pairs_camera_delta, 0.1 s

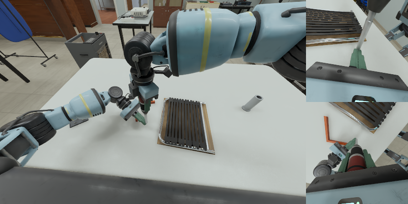R -35 11 409, -4 66 75, 55 64 -54, 37. L -44 106 536, 73 69 5, -56 63 -54, 0. Base. Head 5 50. Camera 524, 0 -65 -76

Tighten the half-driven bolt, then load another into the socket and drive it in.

R: position x=+0 y=-1 z=-1 rotation rx=+0.1 ry=+0.0 rz=+0.0 grip=-12 | L: position x=+0 y=+0 z=+0 | base forward=+0 left=+0 turn_left=+0.0
